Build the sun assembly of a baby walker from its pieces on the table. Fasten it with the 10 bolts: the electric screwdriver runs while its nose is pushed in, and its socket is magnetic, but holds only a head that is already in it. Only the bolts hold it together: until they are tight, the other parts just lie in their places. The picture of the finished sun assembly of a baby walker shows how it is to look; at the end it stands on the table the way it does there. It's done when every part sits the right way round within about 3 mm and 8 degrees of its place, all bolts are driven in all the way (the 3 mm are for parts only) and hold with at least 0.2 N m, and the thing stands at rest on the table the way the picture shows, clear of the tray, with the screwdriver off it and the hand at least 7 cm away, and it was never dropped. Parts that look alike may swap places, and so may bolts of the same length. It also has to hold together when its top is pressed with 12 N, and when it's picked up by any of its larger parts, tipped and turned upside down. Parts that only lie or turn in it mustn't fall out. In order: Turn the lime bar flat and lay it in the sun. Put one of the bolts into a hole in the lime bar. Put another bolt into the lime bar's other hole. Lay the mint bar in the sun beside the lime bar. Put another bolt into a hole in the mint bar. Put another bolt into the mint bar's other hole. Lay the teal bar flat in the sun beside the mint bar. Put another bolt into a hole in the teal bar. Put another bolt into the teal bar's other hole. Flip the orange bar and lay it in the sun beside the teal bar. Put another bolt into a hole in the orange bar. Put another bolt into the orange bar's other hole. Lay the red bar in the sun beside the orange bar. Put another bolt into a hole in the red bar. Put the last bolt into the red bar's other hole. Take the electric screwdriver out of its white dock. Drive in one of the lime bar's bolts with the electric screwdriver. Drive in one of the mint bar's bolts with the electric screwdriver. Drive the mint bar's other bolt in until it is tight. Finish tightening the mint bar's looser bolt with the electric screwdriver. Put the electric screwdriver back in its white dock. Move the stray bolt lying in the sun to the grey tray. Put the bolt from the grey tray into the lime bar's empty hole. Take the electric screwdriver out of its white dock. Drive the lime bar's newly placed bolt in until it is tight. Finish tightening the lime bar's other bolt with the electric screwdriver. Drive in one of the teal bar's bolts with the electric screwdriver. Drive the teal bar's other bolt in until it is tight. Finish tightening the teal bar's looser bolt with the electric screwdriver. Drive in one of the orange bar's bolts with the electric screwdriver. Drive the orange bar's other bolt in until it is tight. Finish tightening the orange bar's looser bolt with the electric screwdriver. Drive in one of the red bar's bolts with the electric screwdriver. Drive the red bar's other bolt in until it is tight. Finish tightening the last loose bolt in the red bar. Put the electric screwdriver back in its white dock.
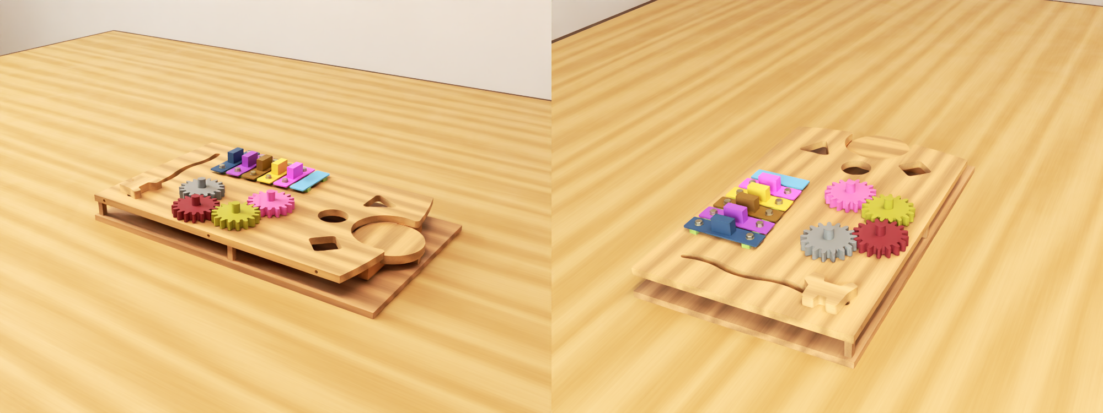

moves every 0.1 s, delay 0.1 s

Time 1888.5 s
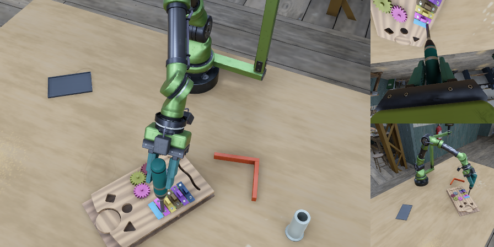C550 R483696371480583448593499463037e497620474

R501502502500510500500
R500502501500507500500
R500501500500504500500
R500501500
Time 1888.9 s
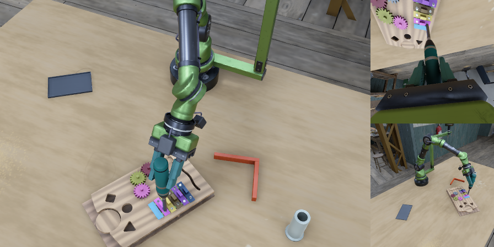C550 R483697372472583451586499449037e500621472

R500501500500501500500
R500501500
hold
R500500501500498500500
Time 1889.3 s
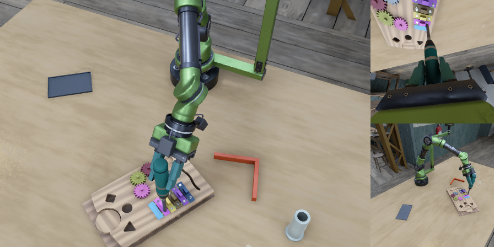C550 R483698372470583452584500447037e501621471

R499501502499491499500
R498501504498485498500
R498501504497483498500
R498501503497482498500
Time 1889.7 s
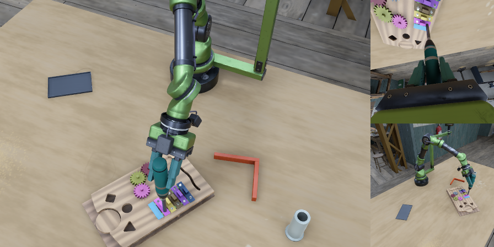C550 R483698372478582447591497458037e498620474

R497500503498482498500
R498500503498482498500
R498500503497482499500
R499500503497482499500
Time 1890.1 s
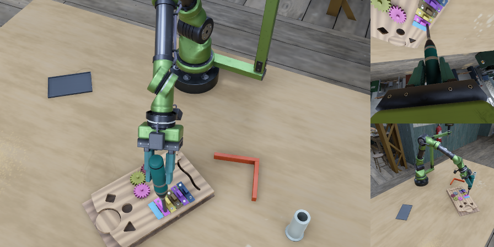C550 R482698374496580440598493484037e489620479

R499500502498482500500
R500500501498482501500
R501500501499482502500
R501500501499482502500
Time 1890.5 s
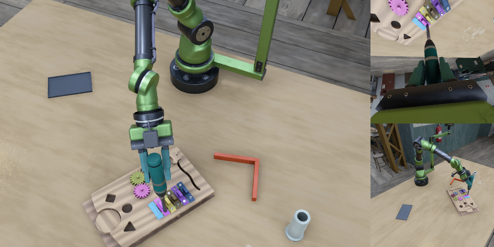C550 R482698374513577438599493512037e476623482

R500500501499482502500e471517500
R500499501499482501500
R500499501498482501500
R500499501498484501500
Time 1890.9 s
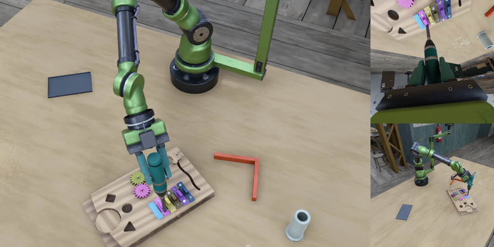C550 R482698374526577441593495536037e464631482

R500499500499491501500
R501500499500497501500
R502500498502500502500
R503499497503502503500
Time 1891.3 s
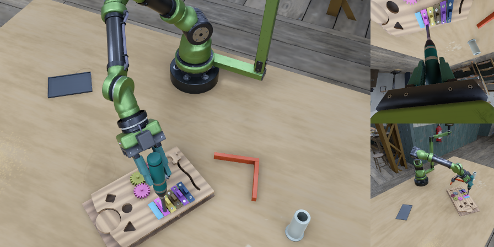C550 R482698375536576446585497553037e459635481

R503499496503505503500
R504499496503509503500
R504499496503511504500
R504499496503511503500
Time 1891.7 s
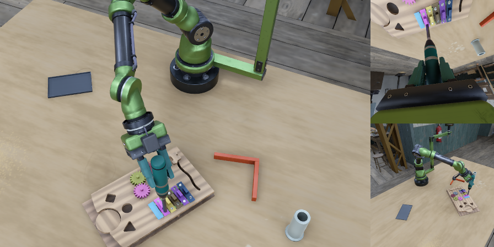C550 R484698373529580447589498546037e465632478

R502499497502514502500
R500499498501516502500
R500498499501517501500
R499498499500517500500
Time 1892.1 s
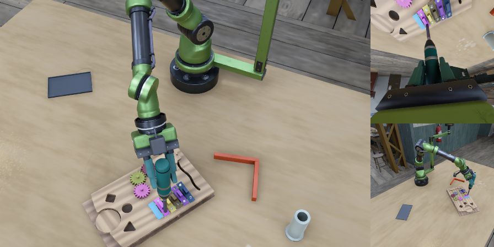C550 R485698371515583446596500527037e475626477

R499499499500517500500
R499499500500517500500
R499499500500517500500
R499499499500515500500
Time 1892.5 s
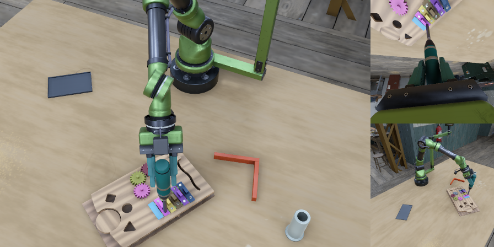C550 R485698371500583444600500500037e485622476

R499499500500509500500
hold
R500500501
hold
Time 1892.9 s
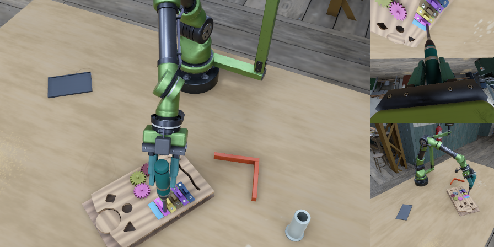C550 R484698371492583445599500486037e490621475

R500501501
hold
R500501500500500500500
hold
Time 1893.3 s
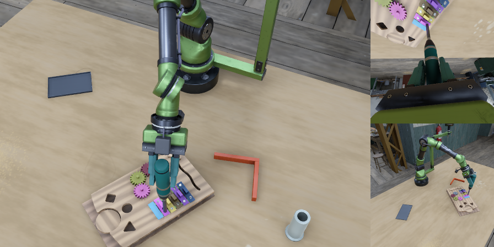C550 R484698371492583444599500486037e490621475

hold
hold
hold
hold
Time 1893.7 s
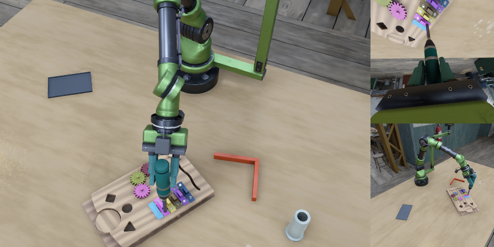C550 R484698371492583444599500486037e490621475

hold
hold
hold
hold
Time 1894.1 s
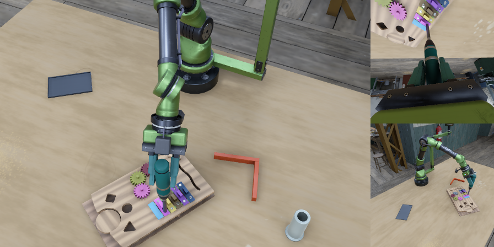C550 R484698371492583444599500486037e490621475

hold
hold
hold
hold
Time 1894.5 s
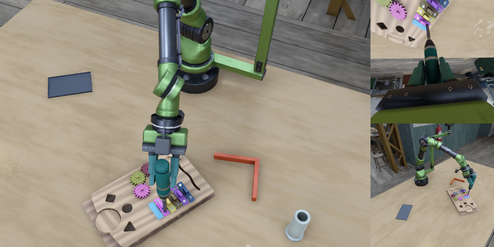C550 R484698371492583444599500486037e490621475

hold
hold
hold
hold
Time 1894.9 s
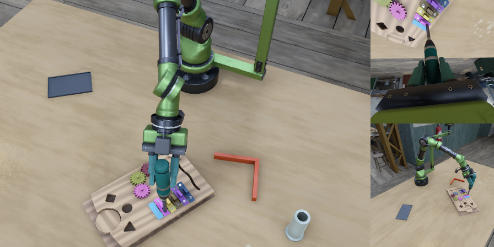C550 R484698371492583444599500486037e490621475

hold
hold
hold
hold
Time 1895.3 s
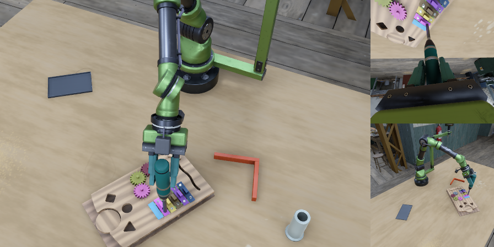C550 R484698371492583444599500486037e490621475

hold
hold
hold
hold
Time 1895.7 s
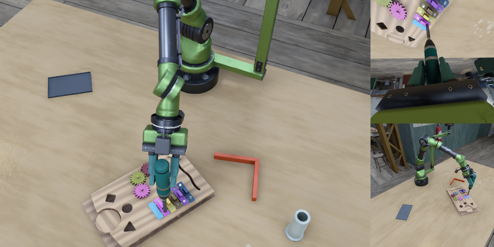C550 R484698371492583444599500486037e490621475

hold
hold
hold
hold
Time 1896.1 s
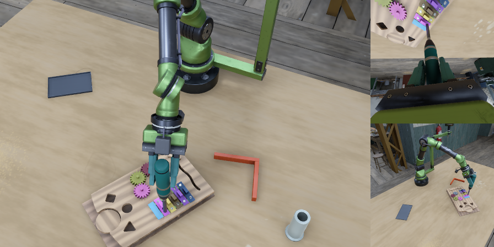C550 R484698371492583444599500486037e490621475

hold
hold
hold
hold
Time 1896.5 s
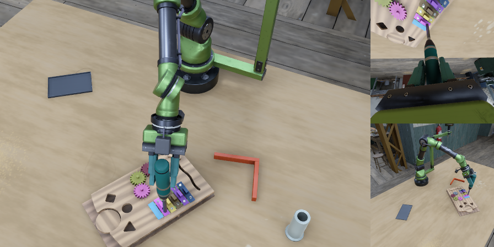C550 R484698371492583444599500486037e490621475

hold
hold
hold
hold
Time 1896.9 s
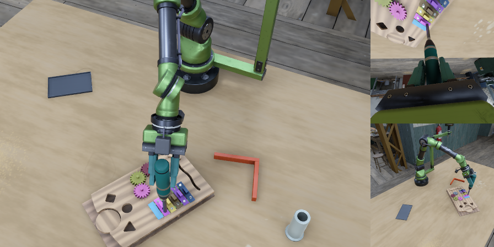C550 R484698371492583444599500486037e490621475

hold
R502501500
R502501501
R501500502
